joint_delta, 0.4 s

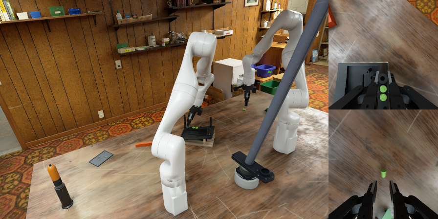R joints -41 41 -26 103 25 42 43, 475 -508 67, 0 0 -100, 66 -75 0, 28. L joints 59 46 16 87 9 49 82, 470 -10 73, 22 22 -95, 69 -72 -1, 15. Camera -446 567 708, 82 -37 -44, -45 -89 -9

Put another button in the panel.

R500500500500500500500499 L499510498501501489497485
